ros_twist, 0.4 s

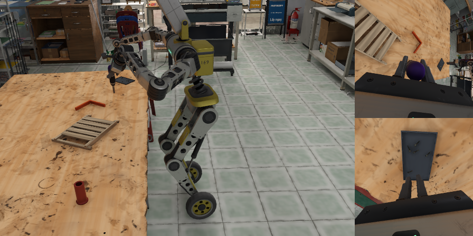R 391 -592 834, 1 1 -100, 55 83 1, 14. L 460 82 1057, 45 -55 -71, -25 -84 49, 32. Base. Camera 433 1784 1664, -17 -87 -47, -98 20 -2

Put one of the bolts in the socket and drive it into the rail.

right_twist: {linear: {x: -0.003, y: -0.005, z: -0.012}, angular: {x: 0.00, y: 0.01, z: -1.36}}
right_gripper: {position: 0.014}
left_twist: {linear: {x: 0.000, y: 0.000, z: 0.000}, angular: {x: 0.00, y: 0.00, z: 0.00}}
left_gripper: {position: 0.000}
cmd_vel: {linear: {x: 0.000, y: 0.000}, angular: {z: 0.000}}
